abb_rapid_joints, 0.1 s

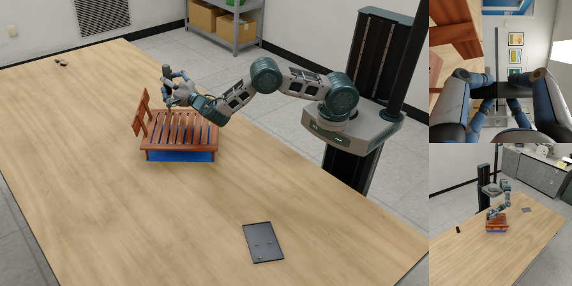R joints -25 64 67 75 64 -31 90, 507 -517 985, 1 -100 2, -71 1 71, 41, tips 0 -31 156, 32 0 156, 0 30 155, -29 0 156. Torso joints 568. Base. Camera 1289 658 1746, -52 -60 -61, -75 66 0
MoveAbsJ [-24.6,63.8,66.7,75.2,63.7,-31.1,90.1], vmax, fine, tool0;
g_MoveTo 41.3;
Set_thumb [0.0,-30.6,156.1];
Set_index [31.8,0.0,155.6];
Set_middle [0.0,29.6,155.5];
Set_ring [-29.4,0.0,155.5];
Set_torso [568.0];
Set_base [0.0,0.0,0.0];

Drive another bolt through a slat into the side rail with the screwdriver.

MoveAbsJ [-24.5,63.7,67.1,75.2,63.5,-30.9,90.3], vmax, fine, tool0;
g_MoveTo 26.4;
Set_thumb [-2.0,-3.8,143.2];
Set_index [4.9,-12.0,142.2];
Set_middle [-12.0,2.1,140.8];
Set_ring [9.6,-10.0,131.0];
